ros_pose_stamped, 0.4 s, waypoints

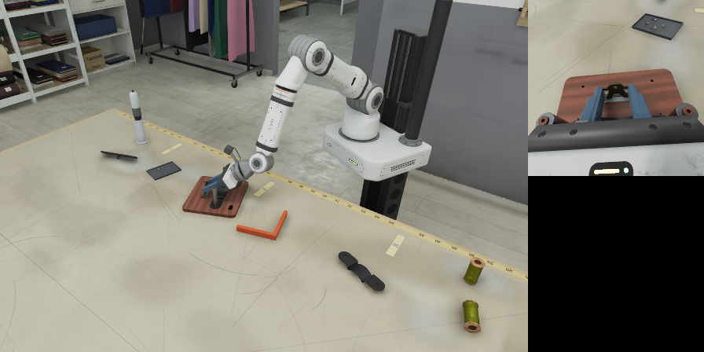R 712 -15 47, 66 -53 -53, -63 -77 -2, 35. Base. Camera 1079 1074 844, -40 -73 -55, -88 47 0
pose: {position: {x: 0.7120, y: -0.0154, z: 0.0471}, orientation: {x: 0.823, y: -0.300, z: 0.458, w: 0.153}}
gripper: {position: 0.0354}
base: {forward: 0.0000, left: 0.0000, turn_left: 0.000}

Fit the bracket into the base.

pose: {position: {x: 0.7123, y: -0.0153, z: 0.0459}, orientation: {x: 0.822, y: -0.306, z: 0.456, w: 0.152}}
gripper: {position: 0.0494}
